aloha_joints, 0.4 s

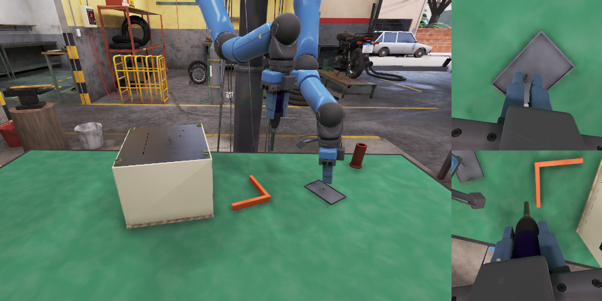R joints -36 37 70 0 -107 0, 535 116 273, 0 0 -100, 59 -81 0, 31. L joints 8 15 64 -8 -76 66, 522 313 51, 5 16 -99, 95 -30 0, 12. Torso joints 802. Base. Camera 1218 66 492, -88 -13 -46, -15 99 1
[0.146, 0.266, 1.122, -0.146, -1.325, 1.150, 0.13, -0.631, 0.648, 1.220, -0.003, -1.867, 0.006, 0.33, 0.802, 0.000, 0.000, 0.000]

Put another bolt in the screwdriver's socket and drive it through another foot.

[0.152, 0.309, 0.965, -0.151, -1.210, 1.163, 0.13, -0.632, 0.647, 1.224, -0.003, -1.870, 0.006, 0.23, 0.802, 0.000, 0.000, 0.000]
